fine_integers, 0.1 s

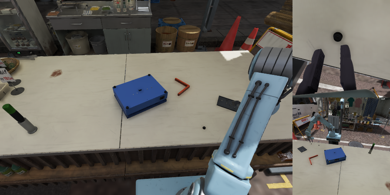R 419 -346 47, 12 7 -99, 50 -86 0, 28. Base. Camera 20 180 704, 69 -4 -72, -6 -100 0
41861,-34638,4726,-29889,-8101,-2129,2779,0,0,0

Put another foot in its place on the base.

41859,-34734,3928,-29915,-8101,-2076,2779,0,11,0
